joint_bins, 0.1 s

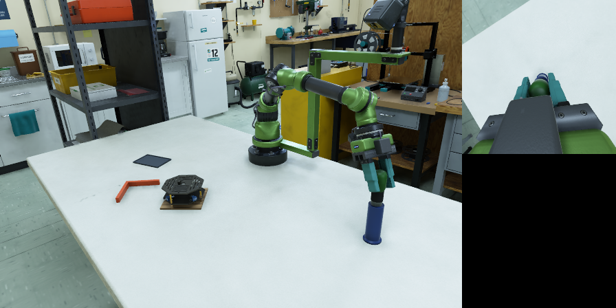R joints -51 52 44 58 -61 66 2, 203 611 173, 15 42 -90, 95 -32 1, 38. Camera 946 965 590, -56 -73 -38, -77 63 -6

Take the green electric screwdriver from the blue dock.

128 128 128 128 128 128 128 1
